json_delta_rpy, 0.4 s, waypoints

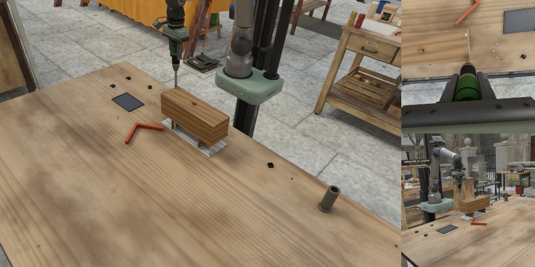R 489 -7 1076, 0 1 -100, 1 -100 -1, 33. Base. Camera 1251 849 1620, -57 -51 -65, -70 71 6

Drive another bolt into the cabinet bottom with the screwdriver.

{"arm": {"position": {"x": 0.1, "y": -0.2, "z": -4.0}, "rotation": {"roll": 0.0, "pitch": 0.1, "yaw": -0.4}, "grip": 0.00}}
